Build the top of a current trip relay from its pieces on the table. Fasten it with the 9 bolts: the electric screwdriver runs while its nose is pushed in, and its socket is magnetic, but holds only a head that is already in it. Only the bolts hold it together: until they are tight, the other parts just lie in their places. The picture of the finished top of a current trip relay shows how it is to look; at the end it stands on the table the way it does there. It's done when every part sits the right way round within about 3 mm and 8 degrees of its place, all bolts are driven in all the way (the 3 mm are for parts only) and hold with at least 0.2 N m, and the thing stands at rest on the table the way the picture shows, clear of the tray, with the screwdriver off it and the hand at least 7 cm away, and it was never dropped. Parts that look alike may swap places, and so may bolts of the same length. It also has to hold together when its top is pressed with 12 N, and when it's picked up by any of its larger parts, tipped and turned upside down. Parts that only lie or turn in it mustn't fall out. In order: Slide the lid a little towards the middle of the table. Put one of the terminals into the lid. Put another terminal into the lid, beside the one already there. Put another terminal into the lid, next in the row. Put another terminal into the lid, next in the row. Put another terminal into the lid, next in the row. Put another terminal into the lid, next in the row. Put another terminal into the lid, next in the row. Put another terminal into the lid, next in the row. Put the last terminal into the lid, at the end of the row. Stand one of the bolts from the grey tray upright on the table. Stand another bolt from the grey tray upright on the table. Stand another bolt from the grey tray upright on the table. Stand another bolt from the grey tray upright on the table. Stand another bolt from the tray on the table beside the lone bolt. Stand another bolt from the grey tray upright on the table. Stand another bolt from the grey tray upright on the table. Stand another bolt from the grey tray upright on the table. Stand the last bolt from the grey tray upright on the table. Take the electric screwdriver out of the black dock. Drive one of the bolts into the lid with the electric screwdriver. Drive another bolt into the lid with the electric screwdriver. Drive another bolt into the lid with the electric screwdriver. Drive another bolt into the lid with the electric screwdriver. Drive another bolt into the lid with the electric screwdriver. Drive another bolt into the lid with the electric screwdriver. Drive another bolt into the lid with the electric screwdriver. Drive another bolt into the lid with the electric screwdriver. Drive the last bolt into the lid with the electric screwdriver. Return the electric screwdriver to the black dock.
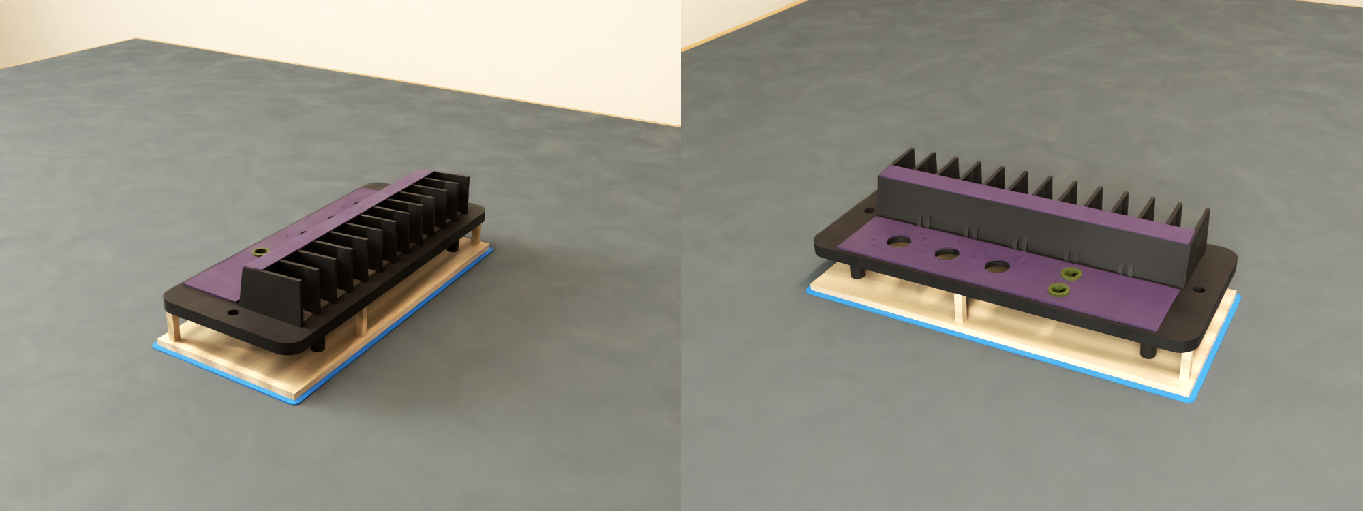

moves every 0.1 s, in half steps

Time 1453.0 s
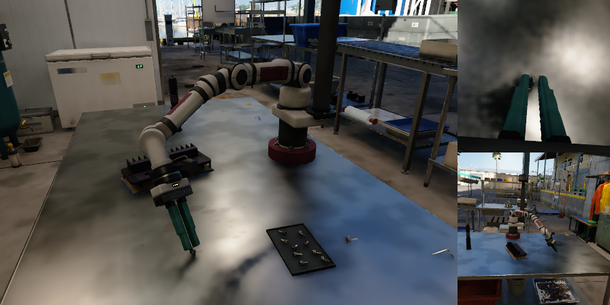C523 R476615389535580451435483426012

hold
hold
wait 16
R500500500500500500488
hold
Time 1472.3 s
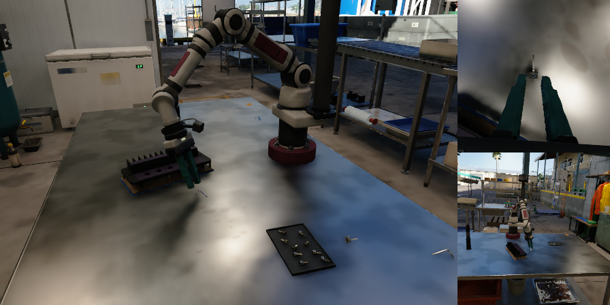C523 R471612451530594484449501414021

R500516500
R500514500
R498510500
hold
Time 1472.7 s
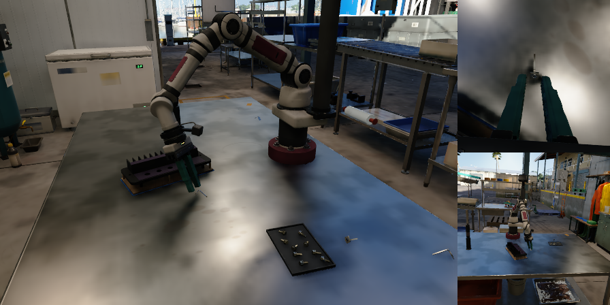C523 R471614451531594483451501413021

R500502500
hold
hold
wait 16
R500504500500496500500
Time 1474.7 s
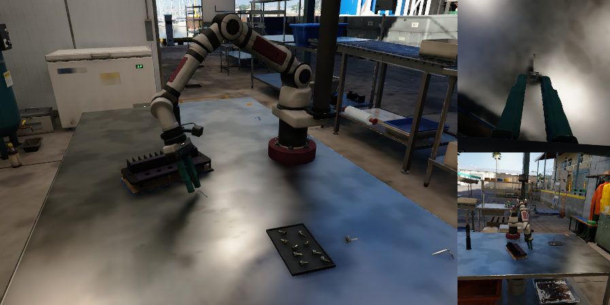C523 R471615451531594484452500412021

R500506500500494500500
R500510498500492500500
R500512498500494500500
R500510500500496500500
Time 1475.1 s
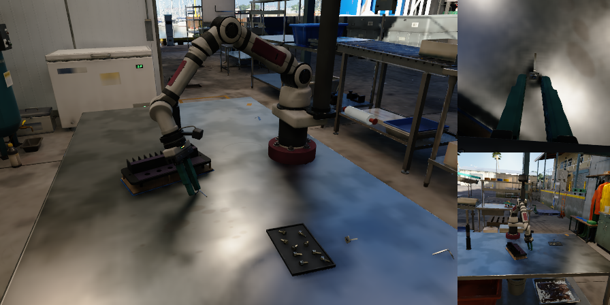C523 R471617451532594485456501410021

R498508502
R498506502
R500504500
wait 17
R500502500500500500497
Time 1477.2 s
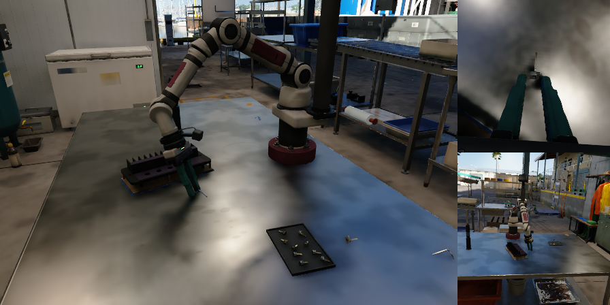C523 R471618451532594485457500410021

hold
hold
R500502500500500500497
hold
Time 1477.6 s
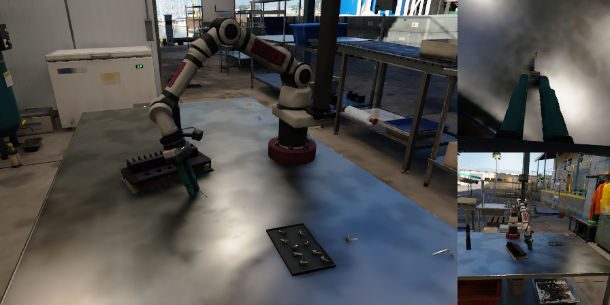C523 R471618451532594485457500410015

R500502500500500500497
hold
R500502500500500500497
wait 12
R500502500500502500497
